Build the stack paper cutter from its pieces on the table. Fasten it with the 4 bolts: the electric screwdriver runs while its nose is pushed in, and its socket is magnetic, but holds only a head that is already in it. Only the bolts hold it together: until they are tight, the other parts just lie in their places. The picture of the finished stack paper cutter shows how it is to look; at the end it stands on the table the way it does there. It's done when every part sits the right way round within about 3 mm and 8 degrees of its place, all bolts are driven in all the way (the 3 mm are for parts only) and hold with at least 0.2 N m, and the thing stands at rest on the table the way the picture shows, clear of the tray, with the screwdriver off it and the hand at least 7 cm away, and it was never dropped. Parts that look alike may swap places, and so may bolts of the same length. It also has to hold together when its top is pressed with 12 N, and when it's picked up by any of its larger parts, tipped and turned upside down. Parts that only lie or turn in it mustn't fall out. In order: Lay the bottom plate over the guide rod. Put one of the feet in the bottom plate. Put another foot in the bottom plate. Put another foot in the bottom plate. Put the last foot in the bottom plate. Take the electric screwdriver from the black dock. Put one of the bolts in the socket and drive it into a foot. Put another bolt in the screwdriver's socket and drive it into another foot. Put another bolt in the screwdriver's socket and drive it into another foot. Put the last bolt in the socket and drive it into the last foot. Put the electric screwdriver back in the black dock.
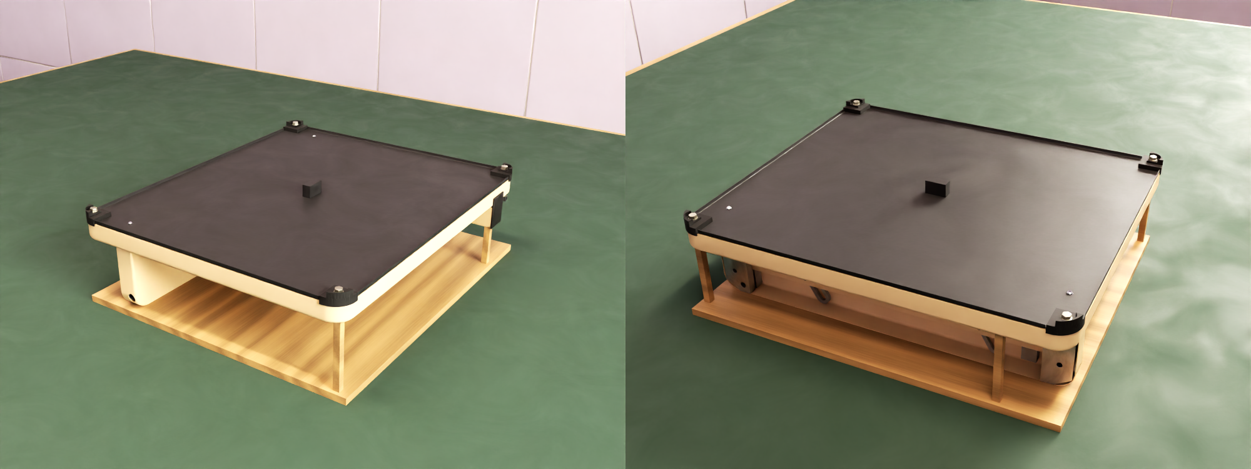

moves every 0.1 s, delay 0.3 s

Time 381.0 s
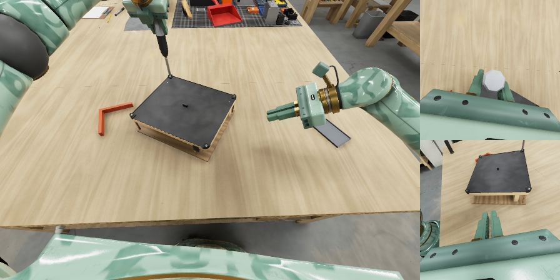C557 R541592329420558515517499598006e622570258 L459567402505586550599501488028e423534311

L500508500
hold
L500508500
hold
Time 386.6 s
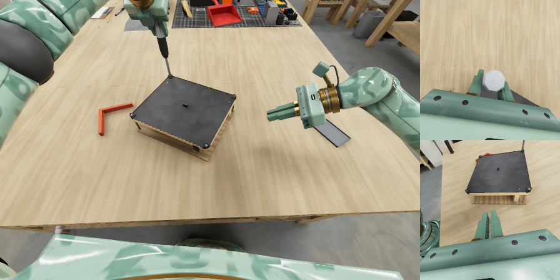C557 R541592329420558515517498598006e622570258 L459568402505586551599501488028e423537311

hold
hold
hold
hold
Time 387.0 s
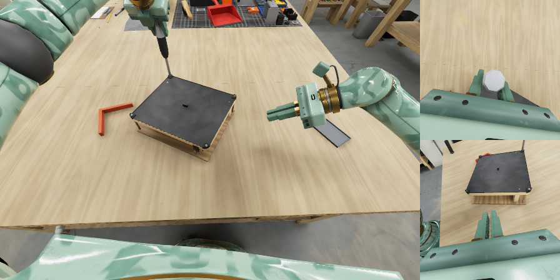C557 R541592329420558515517498598006e622570258 L459568402505586551599501488028e423537311

hold
hold
hold
hold
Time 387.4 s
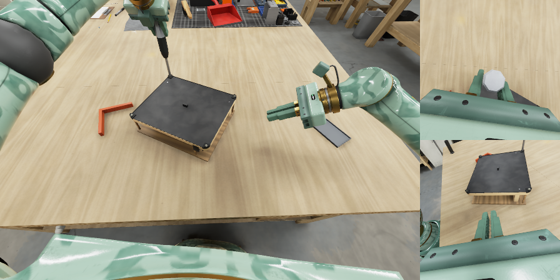C557 R541592329420558515517498598006e622570258 L459568402505586551599501488028e423537311

hold
hold
hold
hold
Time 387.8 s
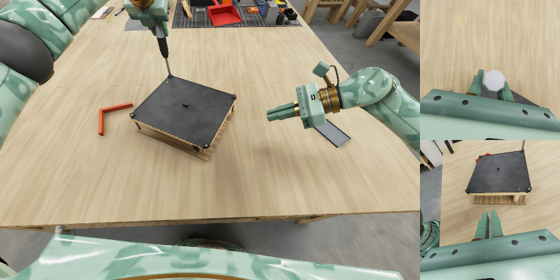C557 R541592329420558515517498598006e622570258 L459568402505586551599501488028e423537311

hold
hold
hold
hold
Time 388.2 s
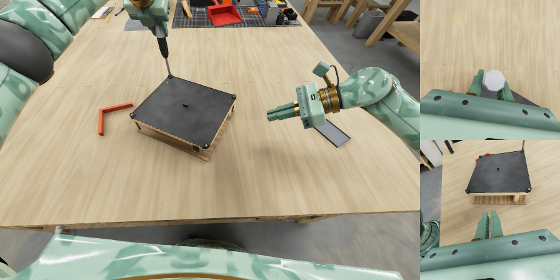C557 R541592329420558515517498598006e622570258 L459568402505586551599501488028e423537311

hold
hold
hold
hold
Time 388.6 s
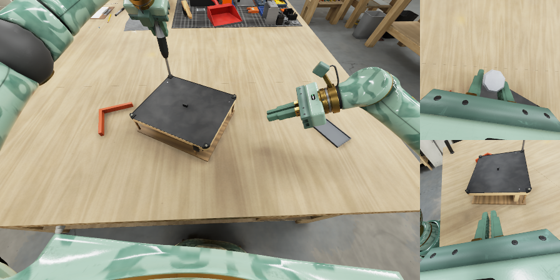C557 R541592329420558515517498598006e622570258 L459568402505586551599501488028e423537311

hold
hold
hold
hold
